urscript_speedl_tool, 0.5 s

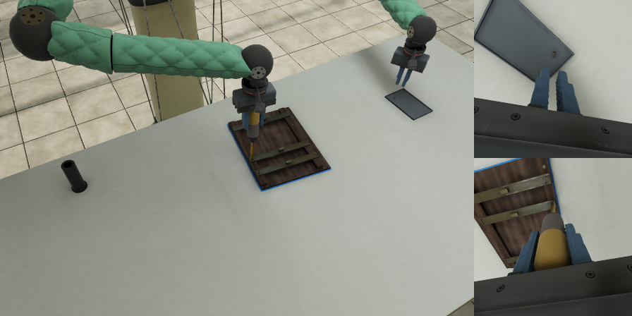R 39 779 802, -1 100 0, -94 -1 -35, 35. L 591 890 1125, 0 100 0, -84 0 54, 11. Base. Camera 966, -1 76 65, 100 1 0

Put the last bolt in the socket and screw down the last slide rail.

speedl(in_tool([0.002, 0.000, 0.000, 0.00, 0.00, 0.00]), a=5) # right
rq_move(196) # right
speedl(in_tool([0.001, -0.003, 0.095, 0.01, -0.01, -0.02]), a=5) # left
rq_move(233) # left
set_base([0.000, 0.000, 0.000])
